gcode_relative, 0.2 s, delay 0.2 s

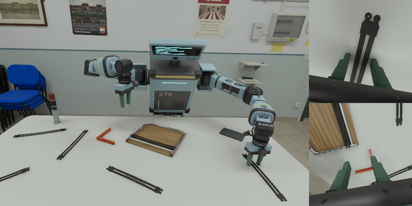R 442 -299 271, -1 0 -100, 88 -47 0, 44. L 611 388 14, 0 1 -100, -8 100 1, 44. Base. Camera 1350 -160 654, -92 2 -38, 1 100 2

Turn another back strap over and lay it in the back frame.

T2 G91 G1 X0.0 Y0.0 Z0.0 A0.0 B0.0 C0.0 S36.2
